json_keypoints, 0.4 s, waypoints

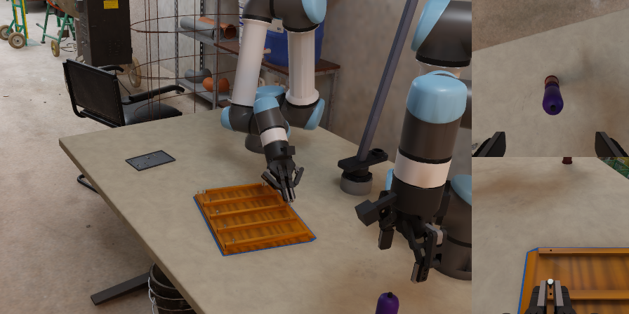R 322 40 850, 19 71 -68, 97 -26 0, 6. L 543 581 1056, 1 0 -100, -26 -97 0, 85. Camera 1157 989 1547, -51 -75 -43, -83 55 4
{"right": {"points": [299.5, -45.4, 931.4, 309.7, 43.1, 850.0, 334.8, 36.4, 850.0]}, "left": {"points": [542.1, 580.7, 1176.5, 529.2, 529.8, 1056.4, 556.4, 631.6, 1056.6]}}

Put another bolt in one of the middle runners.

{"right": {"points": [300.4, -46.3, 903.5, 313.2, 41.6, 822.2, 332.9, 36.4, 822.1]}, "left": {"points": [543.0, 581.4, 1176.5, 529.2, 530.1, 1056.7, 556.3, 631.9, 1056.3]}}
